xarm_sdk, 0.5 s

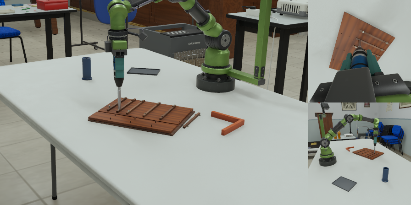R 537 67 162, 0 1 -100, -39 -92 -1, 37. Camera 1341 1396 598, -55 -76 -33, -81 58 2
arm.set_servo_cartesian([537.3, 66.6, 161.6, -179.6, 0.4, -23.0])
arm.set_gripper_position(336)

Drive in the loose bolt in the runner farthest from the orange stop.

arm.set_servo_cartesian([561.0, 38.5, 180.0, -180.1, 0.1, -23.2])
arm.set_gripper_position(0)
